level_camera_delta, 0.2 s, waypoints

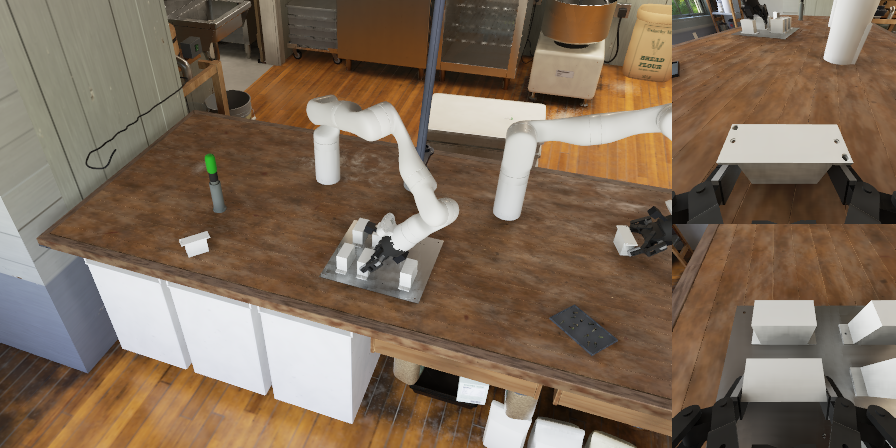R 67 1143 1253, -59 77 25, 39 0 92, 65. L 875 1165 1334, -86 50 7, 8 -1 100, 85. Camera 1190, -2 62 78, 100 3 0

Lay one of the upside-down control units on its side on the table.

R500502500500500500490 L500500500500500500460
